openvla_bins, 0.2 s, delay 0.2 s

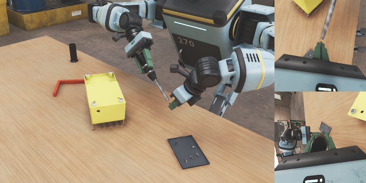R 32 -87 977, 28 89 -36, -59 46 67, 33. L 128 50 955, -39 52 76, 71 -36 61, 2. Base. Camera 656, 0 -86 -51

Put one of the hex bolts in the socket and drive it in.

130 131 128 128 128 128 1 129 127 128 128 128 128 12 128 128 128
